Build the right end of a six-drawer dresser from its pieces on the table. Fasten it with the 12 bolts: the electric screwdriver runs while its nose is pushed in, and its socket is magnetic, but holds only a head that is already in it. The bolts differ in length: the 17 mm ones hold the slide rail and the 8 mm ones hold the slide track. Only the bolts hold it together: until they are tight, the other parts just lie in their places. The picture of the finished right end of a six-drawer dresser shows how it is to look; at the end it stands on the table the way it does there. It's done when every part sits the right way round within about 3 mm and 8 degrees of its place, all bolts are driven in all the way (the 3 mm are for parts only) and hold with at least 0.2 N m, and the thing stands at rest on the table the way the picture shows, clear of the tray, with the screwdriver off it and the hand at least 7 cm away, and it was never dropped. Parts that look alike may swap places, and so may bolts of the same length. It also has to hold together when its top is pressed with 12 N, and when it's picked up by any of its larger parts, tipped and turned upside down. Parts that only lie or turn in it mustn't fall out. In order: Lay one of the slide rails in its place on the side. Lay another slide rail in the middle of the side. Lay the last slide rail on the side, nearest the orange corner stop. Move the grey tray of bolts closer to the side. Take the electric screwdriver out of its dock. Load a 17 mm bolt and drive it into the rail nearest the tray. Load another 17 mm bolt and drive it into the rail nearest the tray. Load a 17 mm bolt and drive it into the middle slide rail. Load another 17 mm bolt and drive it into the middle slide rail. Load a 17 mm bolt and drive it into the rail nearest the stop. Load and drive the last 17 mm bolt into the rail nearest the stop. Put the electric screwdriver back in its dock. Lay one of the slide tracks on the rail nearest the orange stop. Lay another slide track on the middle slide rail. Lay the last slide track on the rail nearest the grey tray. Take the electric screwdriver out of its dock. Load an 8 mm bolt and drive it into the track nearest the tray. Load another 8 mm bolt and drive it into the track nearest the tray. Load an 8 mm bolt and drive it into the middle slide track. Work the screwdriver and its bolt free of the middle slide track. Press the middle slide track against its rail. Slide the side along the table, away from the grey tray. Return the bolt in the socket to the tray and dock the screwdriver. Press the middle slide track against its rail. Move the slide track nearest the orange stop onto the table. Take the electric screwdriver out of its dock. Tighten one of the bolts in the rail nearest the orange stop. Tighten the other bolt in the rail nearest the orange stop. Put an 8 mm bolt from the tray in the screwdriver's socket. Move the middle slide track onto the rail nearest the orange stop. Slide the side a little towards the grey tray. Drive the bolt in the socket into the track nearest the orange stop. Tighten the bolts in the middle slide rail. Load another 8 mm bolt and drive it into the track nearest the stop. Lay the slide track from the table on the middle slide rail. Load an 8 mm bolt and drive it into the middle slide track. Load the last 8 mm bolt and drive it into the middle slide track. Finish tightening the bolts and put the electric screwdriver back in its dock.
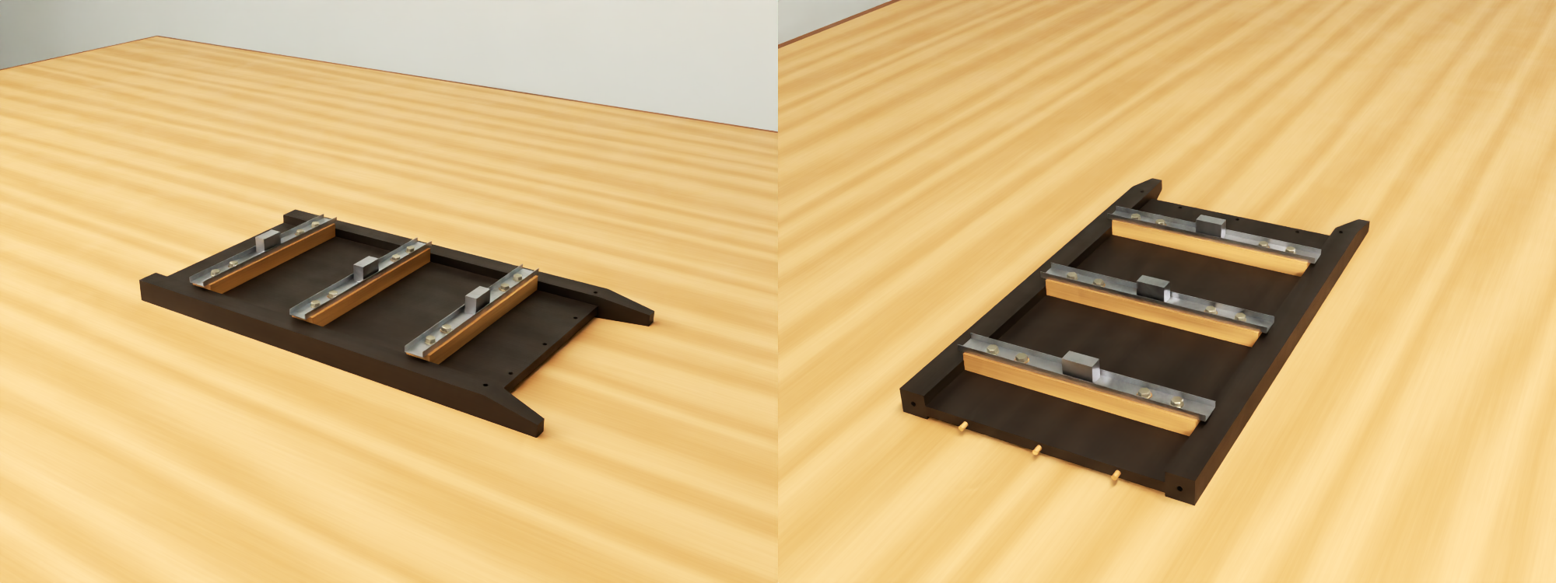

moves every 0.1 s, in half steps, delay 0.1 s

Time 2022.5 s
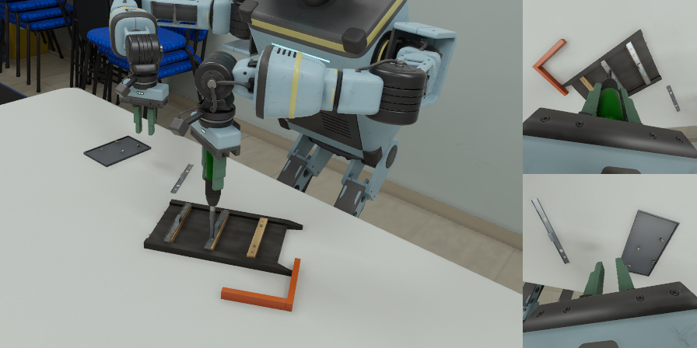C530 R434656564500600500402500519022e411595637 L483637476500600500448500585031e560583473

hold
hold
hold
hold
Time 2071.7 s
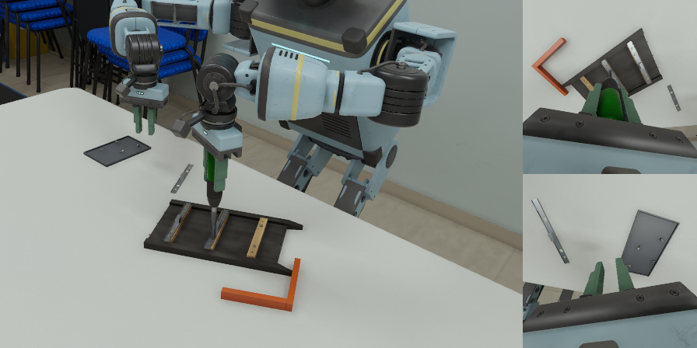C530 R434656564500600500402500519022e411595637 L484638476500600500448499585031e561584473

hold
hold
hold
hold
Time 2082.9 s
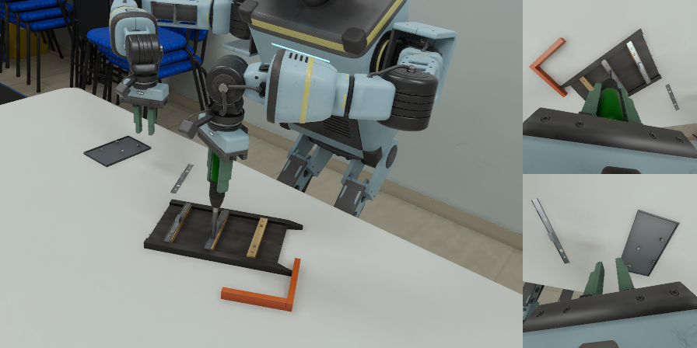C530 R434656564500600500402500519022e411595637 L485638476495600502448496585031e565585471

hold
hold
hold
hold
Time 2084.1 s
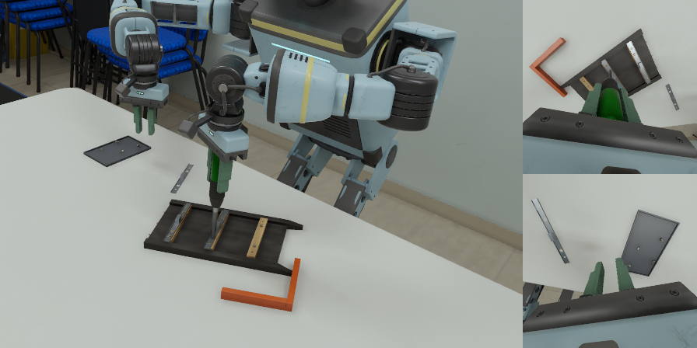C530 R434656564500600500402500519022e411595637 L485638476495600502448496585031e565585471

hold
hold
hold
hold
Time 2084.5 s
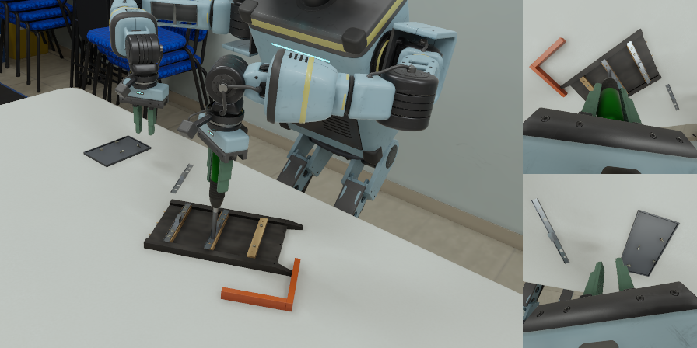C530 R434656564500600500402500519022e411595637 L485638476495600502448496585031e565585471

L502502499
L504504499500500503500
L507504499499500506500
L509502498501500507500
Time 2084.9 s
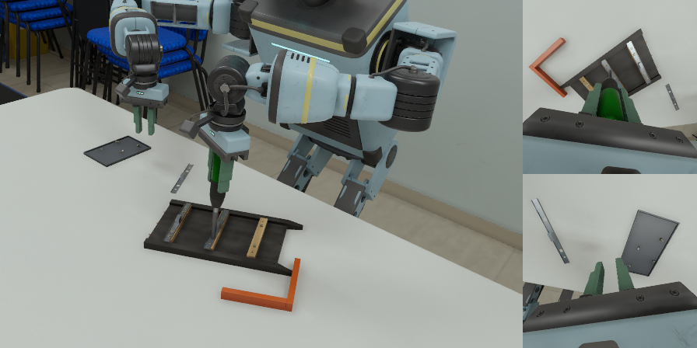C530 R434656564500600500402500519022e411595637 L486638476493600501448495585031e566585471

L509502498502500506500
hold
hold
L501502502500500500500
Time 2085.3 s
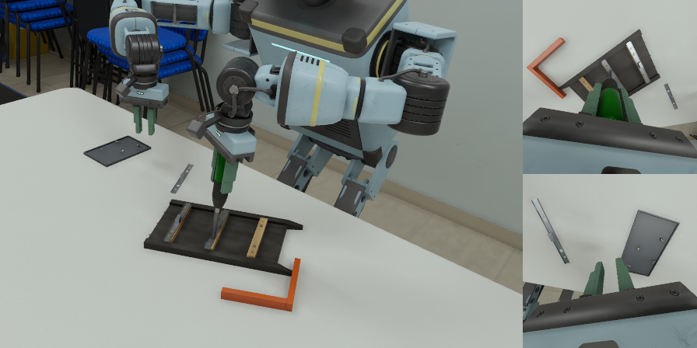C530 R434656564500600500402500519022e411595637 L487638476490599502448493585031e570586469

hold
hold
L500502500
hold
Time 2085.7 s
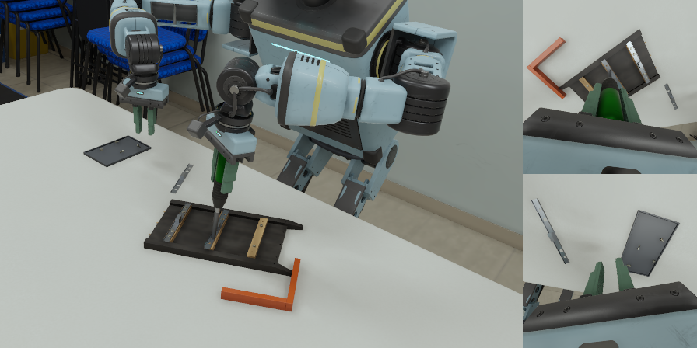C530 R434656564500600500402500519022e411595637 L487638476489599502448493585031e570586469

hold
hold
hold
hold
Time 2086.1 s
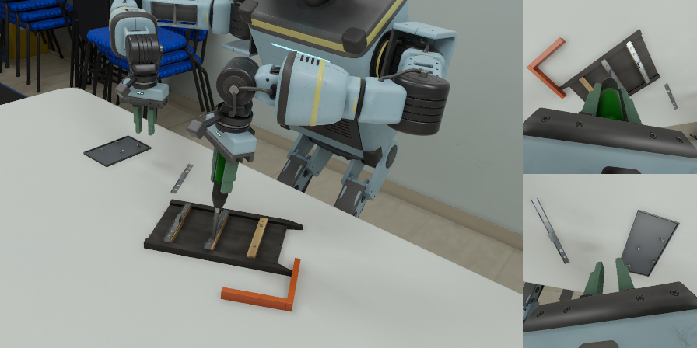C530 R434656564500600500402500519022e411595637 L487638476490599502448493585031e570586469

hold
hold
hold
hold
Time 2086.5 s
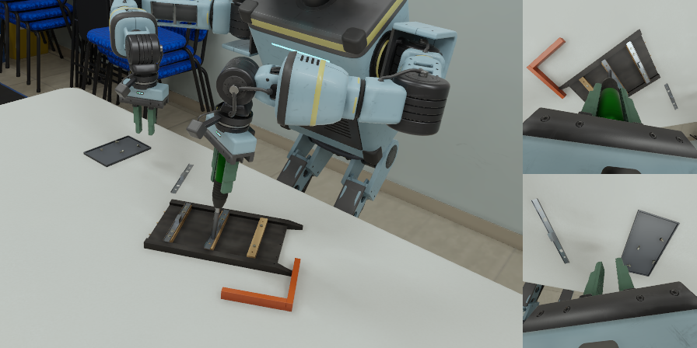C530 R434656564500600500402500519022e411595637 L487638476490599502448493585031e570586469

hold
hold
hold
hold
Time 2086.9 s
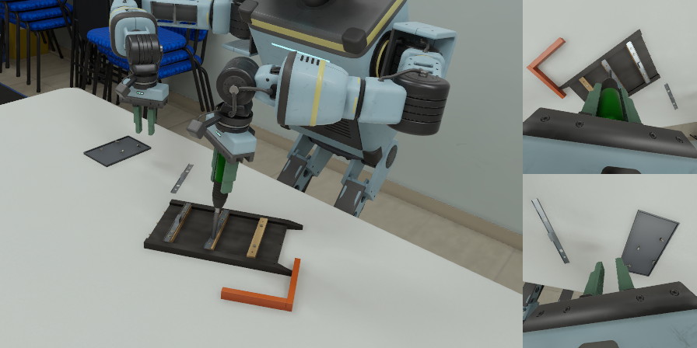C530 R434656564500600500402500519022e411595637 L487638476490599502448493585031e570586469

hold
hold
hold
hold
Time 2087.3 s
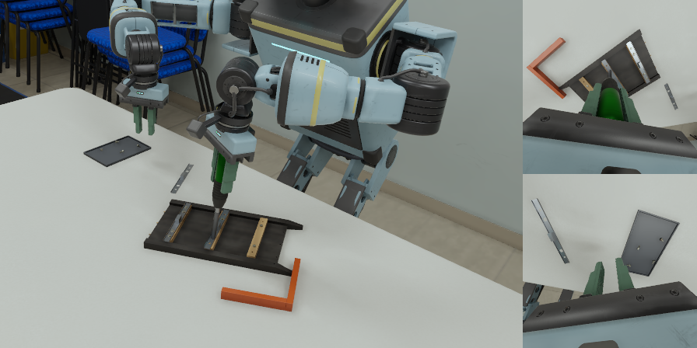C530 R434656564500600500402500519022e411595637 L487638476490599502448493585031e570586469

hold
hold
hold
hold
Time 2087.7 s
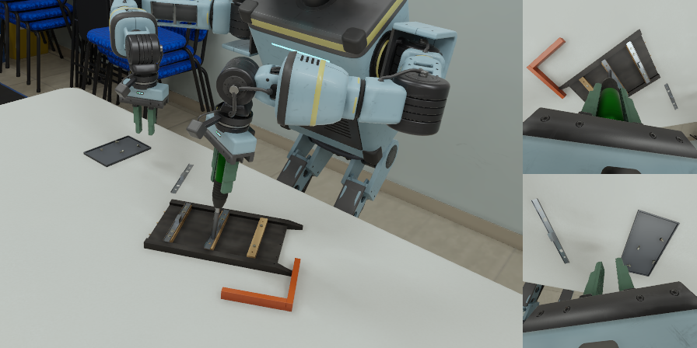C530 R434656564500600500402500519022e411595637 L487638476490599502448493585031e570586469

hold
hold
hold
hold
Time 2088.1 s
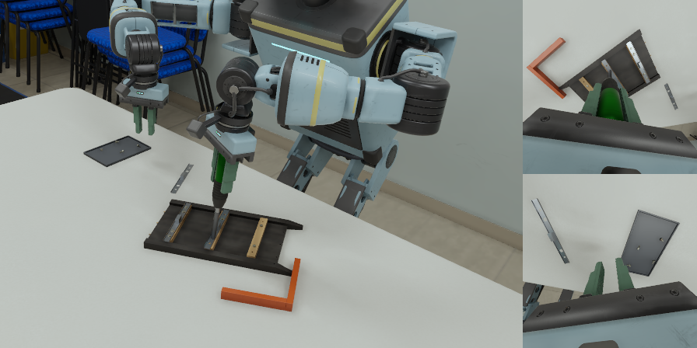C530 R434656564500600500402500519022e411595637 L487638476490599502448493585031e570586469

hold
hold
hold
hold
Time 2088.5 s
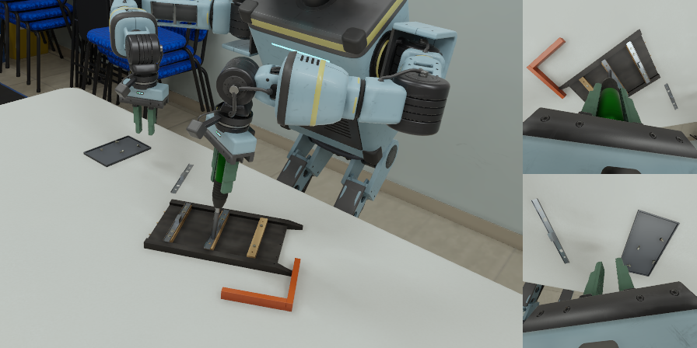C530 R434656564500600500402500519022e411595637 L487638476490599502448493585031e570586469

hold
hold
hold
hold
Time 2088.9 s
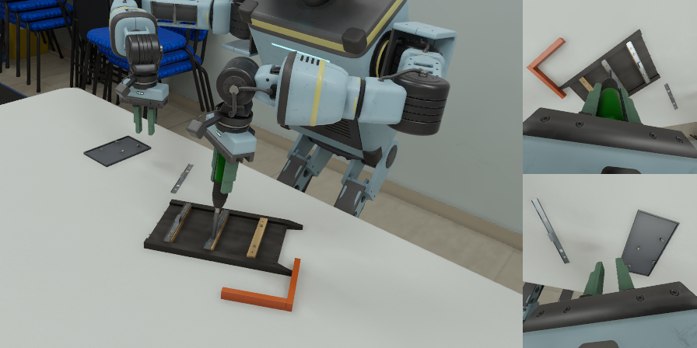C530 R434656564500600500402500519022e411595637 L487638476490599502448493585031e570586469

hold
hold
hold
hold
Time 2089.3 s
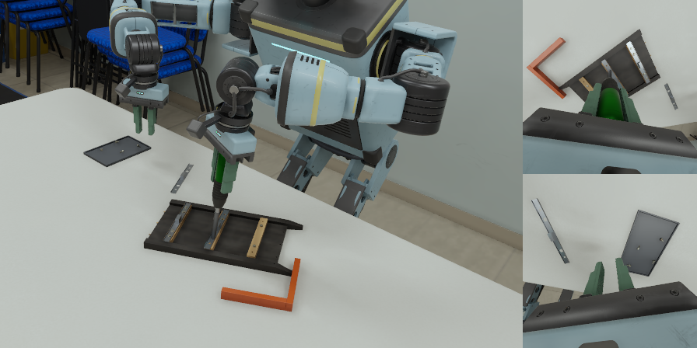C530 R434656564500600500402500519022e411595637 L487638476490599502448493585031e570586469

hold
hold
hold
hold
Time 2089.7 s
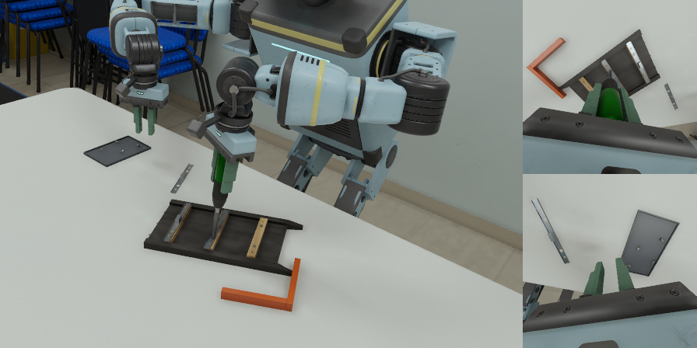C530 R434656564500600500402500519022e411595637 L487638476490599502448493585031e570586469

hold
hold
hold
hold
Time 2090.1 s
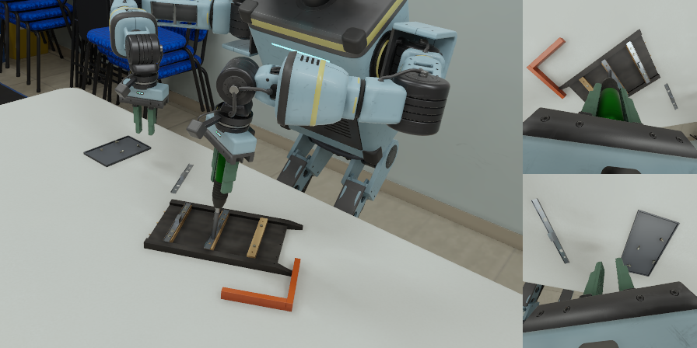C530 R434656564500600500402500519022e411595637 L487638476490599502448493585031e570586469

hold
hold
hold
hold
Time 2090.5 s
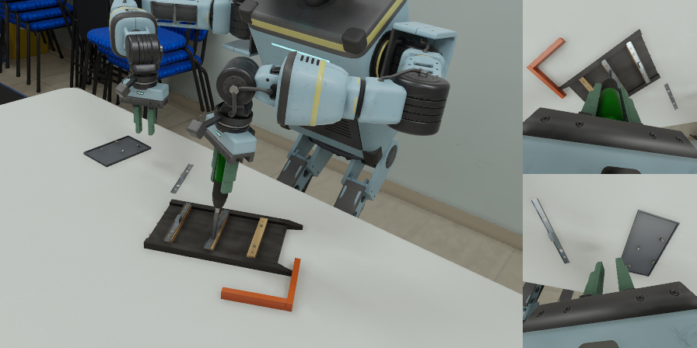C530 R434656564500600500402500519022e411595637 L487638476490599502448493585031e570586469

hold
hold
hold
hold
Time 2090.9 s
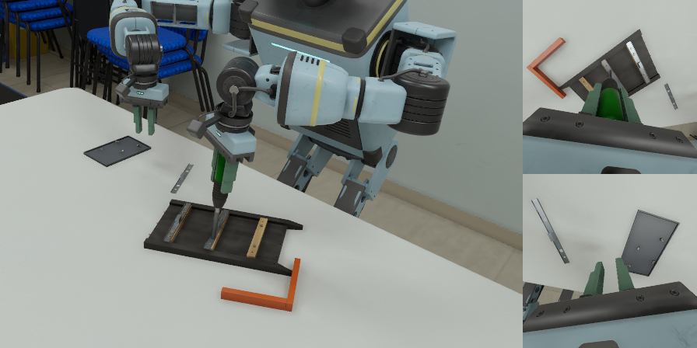C530 R434656564500600500402500519022e411595637 L487638476490599502448493585031e570586469

hold
hold
hold
hold
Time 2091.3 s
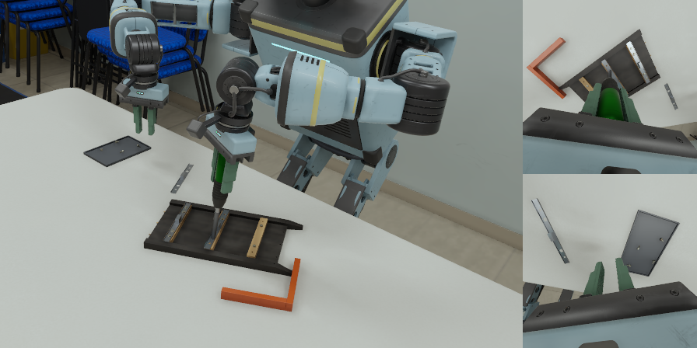C530 R434656564500600500402500519022e411595637 L487638476490599502448493585031e570586469

hold
hold
hold
hold
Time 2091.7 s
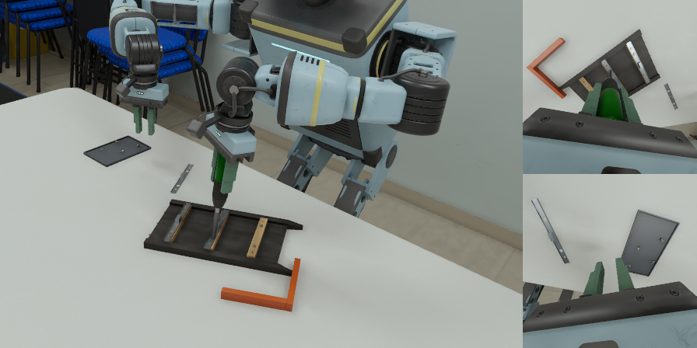C530 R434656564500600500402500519022e411595637 L487638476490599502448493585031e570586469

hold
hold
hold
hold
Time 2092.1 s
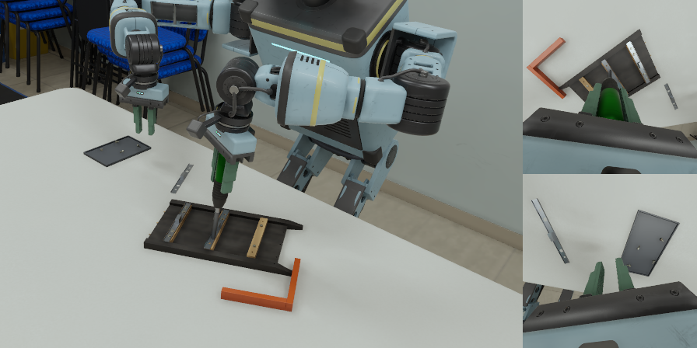C530 R434656564500600500402500519022e411595637 L487638476490599502448493585031e570586469

hold
hold
hold
hold
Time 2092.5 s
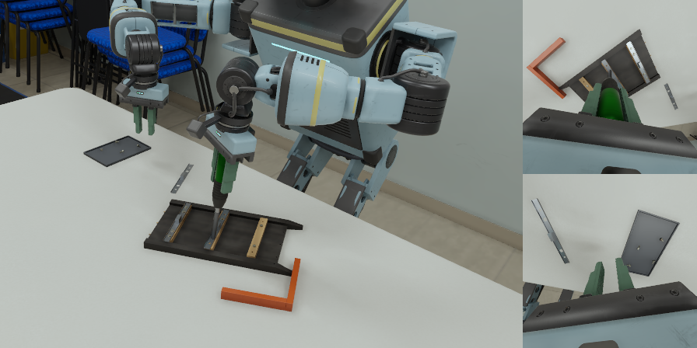C530 R434656564500600500402500519022e411595637 L487638476490599502448493585031e570586469

hold
hold
hold
hold
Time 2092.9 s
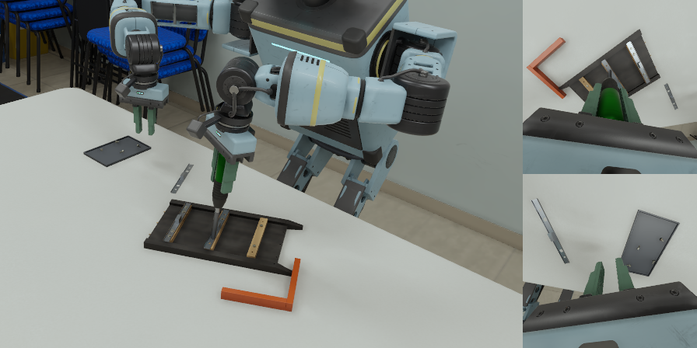C530 R434656564500600500402500519022e411595637 L487638476490599502448493585031e570586469

hold
hold
hold
hold
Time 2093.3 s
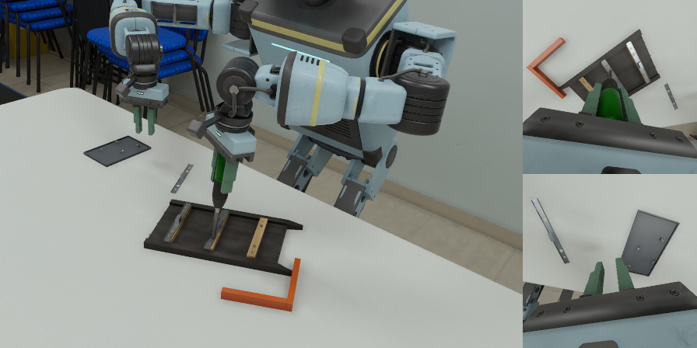C530 R434656564500600500402500519022e411595637 L487638476490599502448493585031e570586469

hold
hold
hold
hold
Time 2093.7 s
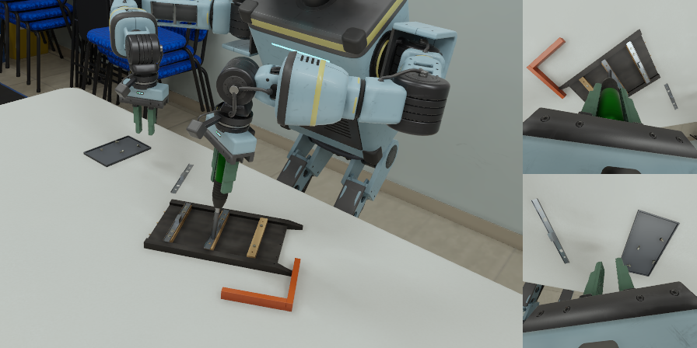C530 R434656564500600500402500519022e411595637 L487638476490599502448493585031e570586469

hold
hold
hold
hold
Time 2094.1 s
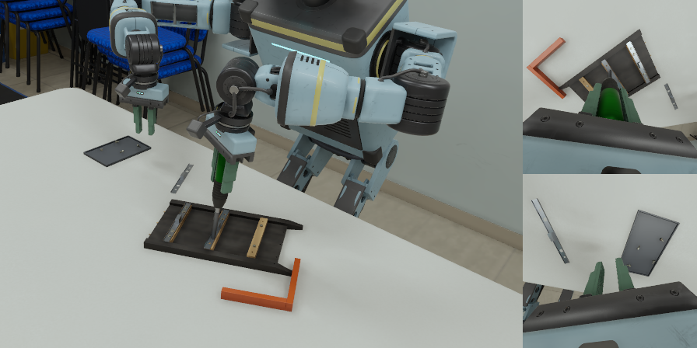C530 R434656564500600500402500519022e411595637 L487638476490599502448493585031e570586469

hold
L503502500501500502500
L504502499501500504500
L506502498501500504500
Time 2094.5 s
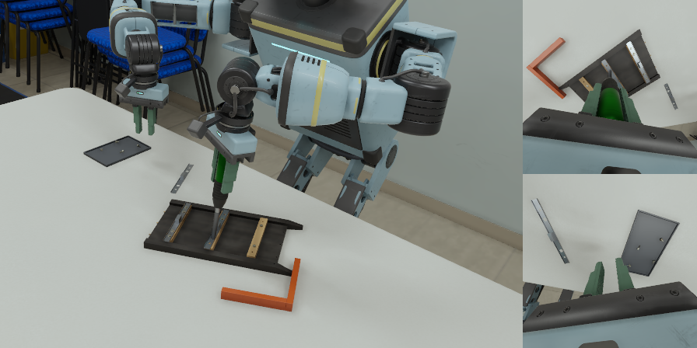C530 R434656564500600500402500519022e411595637 L487638476489599502448492585031e570586469

L508502497502500506500
hold
L504502499
L502502499
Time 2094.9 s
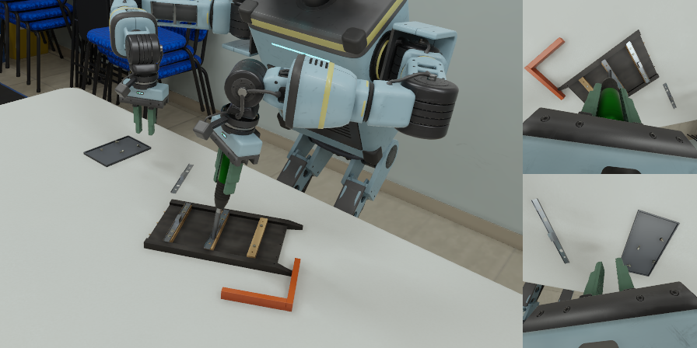C530 R434656564500600500402500519022e411595637 L488638475486599503448490585031e573587468

L502502499500500500500
hold
hold
hold
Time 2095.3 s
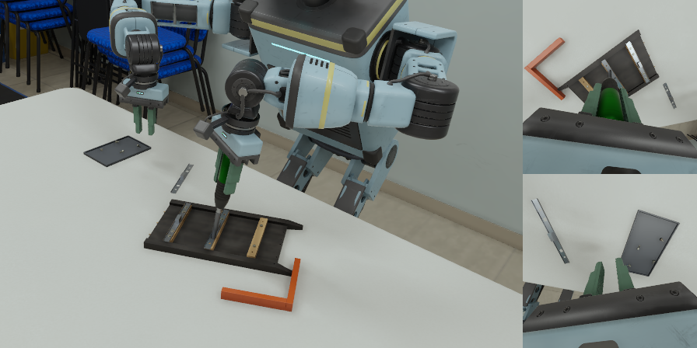C530 R434656564500600500402500519022e411595637 L488638475485599503448490585031e573587468

hold
hold
hold
hold
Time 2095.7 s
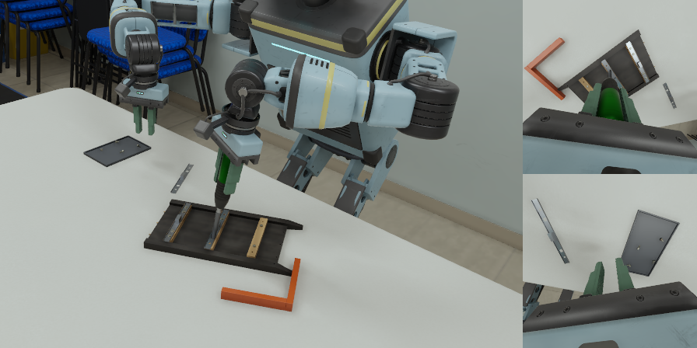C530 R434656564500600500402500519022e411595637 L488638475485599503448490585031e573587468

hold
hold
hold
hold
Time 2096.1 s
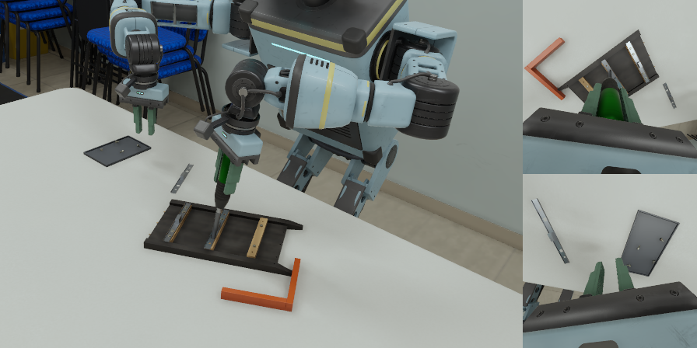C530 R434656564500600500402500519022e411595637 L488638475485599503448490585031e573587468

hold
hold
hold
hold
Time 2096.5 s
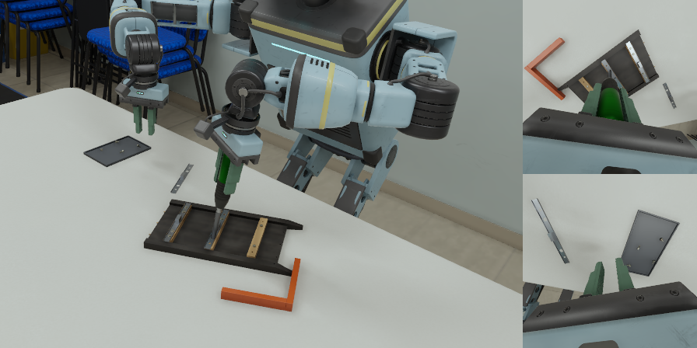C530 R434656564500600500402500519022e411595637 L488638475485599503448490585031e574587468

hold
hold
hold
hold
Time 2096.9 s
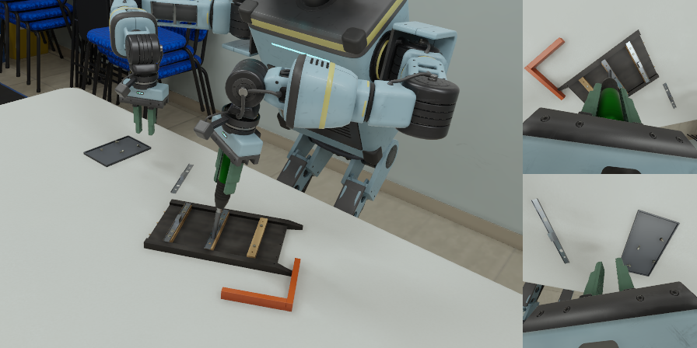C530 R434656564500600500402500519022e411595637 L488638475485599503448490585031e573587468

hold
hold
hold
hold
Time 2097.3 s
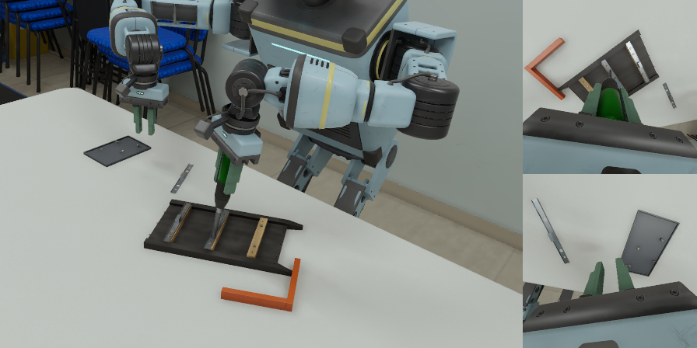C530 R434656564500600500402500519022e411595637 L488638475485599503449490585031e574587468

hold
hold
L503504498501500502500
L506504498501500504500
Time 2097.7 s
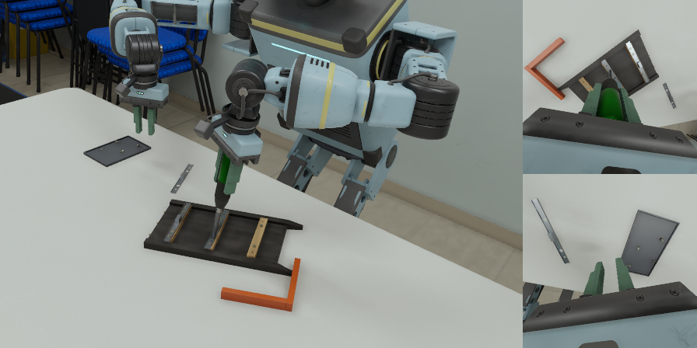C530 R434656564500600500402500519022e411595637 L489638475485599503448489585031e574587468

L507504499501500504500
L507504499501500504500
hold
hold
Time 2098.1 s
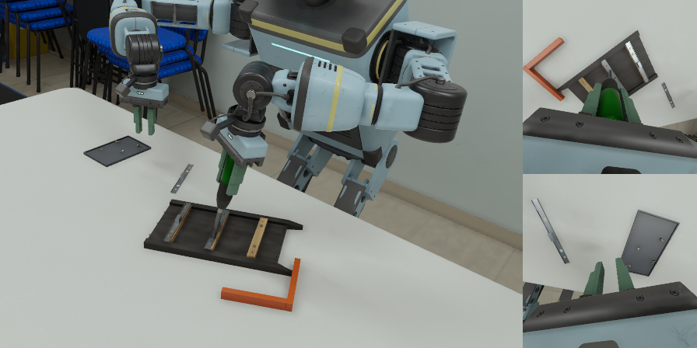C530 R434656564500600500402500519022e411595637 L490638475481598504449487585031e577588468

hold
hold
hold
hold
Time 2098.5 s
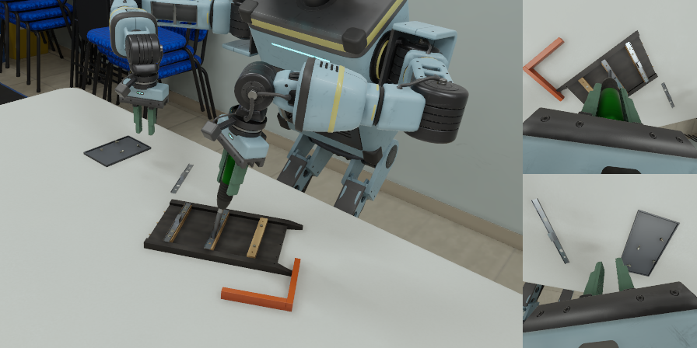C530 R434656564500600500402500519022e411595637 L490638475481598504449486585031e577588468

hold
hold
hold
hold
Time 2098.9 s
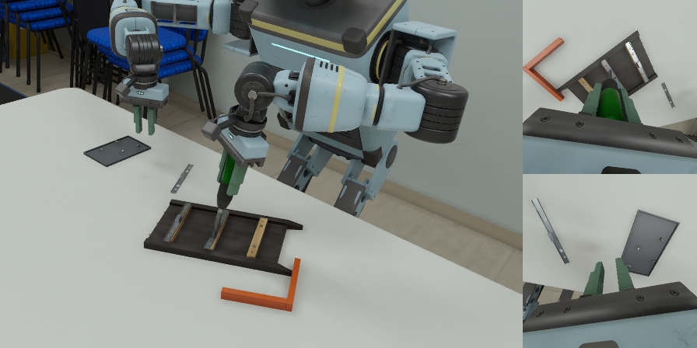C530 R434656564500600500402500519022e411595637 L490638475481598504449486585031e577588468

hold
hold
hold
hold
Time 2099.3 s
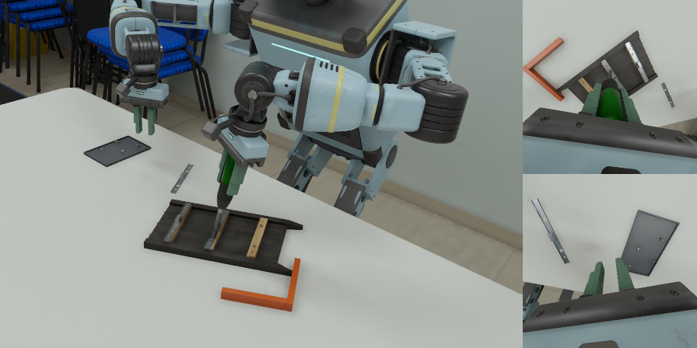C530 R434656564500600500402500519022e411595637 L490638475481598504449486585031e577588468

hold
hold
hold
hold
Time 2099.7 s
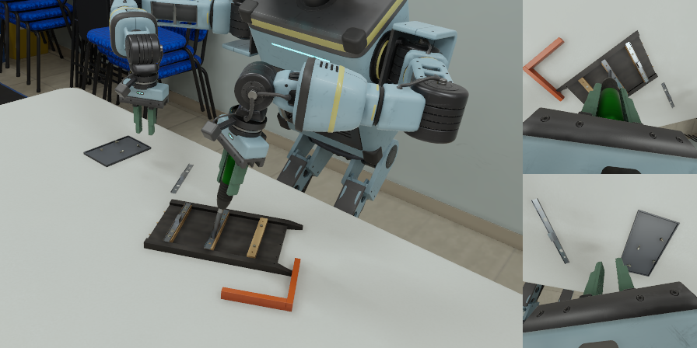C530 R434656564500600500402500519022e411595637 L490638475481598504449486585031e577588468

hold
hold
hold
hold
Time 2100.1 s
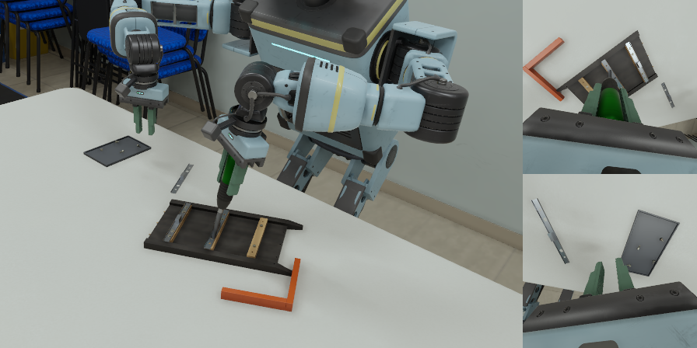C530 R434656564500600500402500519022e411595637 L490638475481598504449486585031e577588468

hold
hold
hold
hold
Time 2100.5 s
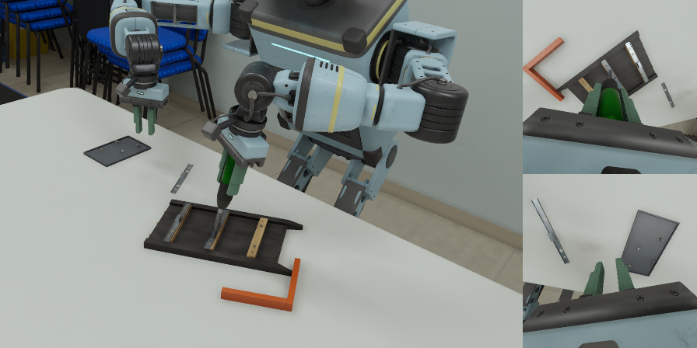C530 R434656564500600500402500519022e411595637 L490638475481598504449486585031e577588468

hold
hold
hold
hold
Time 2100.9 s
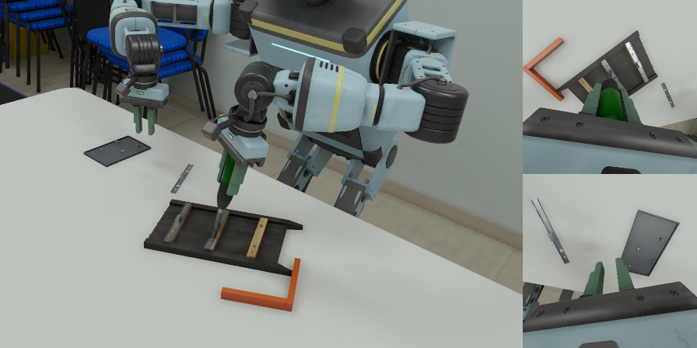C530 R434656564500600500402500519022e411595637 L490638475481598504449486585031e577588468

hold
hold
hold
hold
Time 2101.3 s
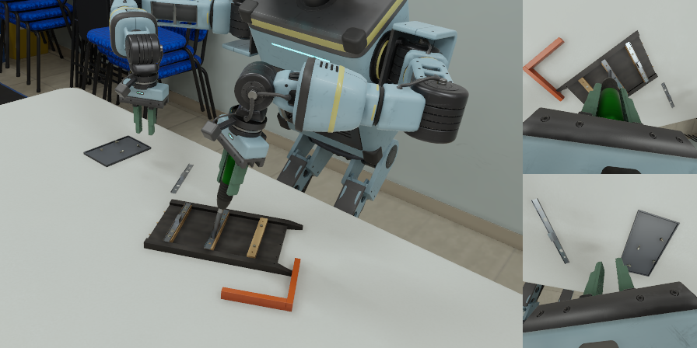C530 R434656564500600500402500519022e411595637 L490638475481598504449486585031e577588468

hold
hold
hold
hold
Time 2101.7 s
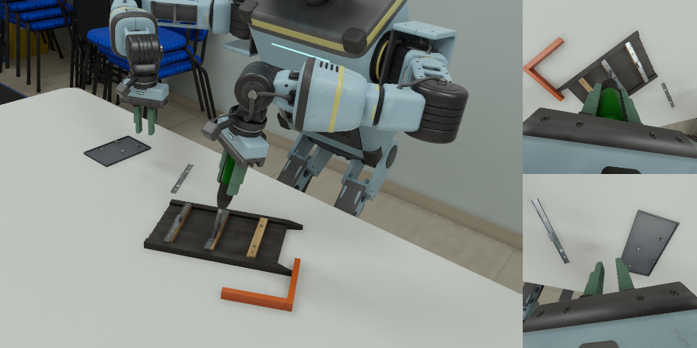C530 R434656564500600500402500519022e411595637 L490638475481598504449486585031e577588468

hold
hold
hold
hold
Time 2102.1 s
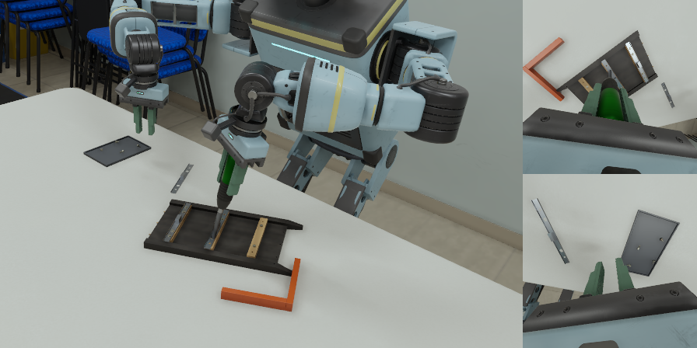C530 R434656564500600500402500519022e411595637 L490638475481598504449486585031e577588468

hold
hold
hold
hold
